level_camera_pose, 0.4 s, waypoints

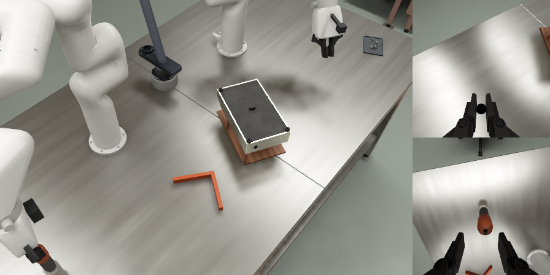R -381 819 350, 1 100 0, -63 0 78, 55. L 441 921 1128, 14 84 -52, -96 0 -27, 14. Camera 1065, 0 79 62, 100 0 0
R405705338501600500437500578055 L610730532514584448404500473014

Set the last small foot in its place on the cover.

L601728523490570429401500513008
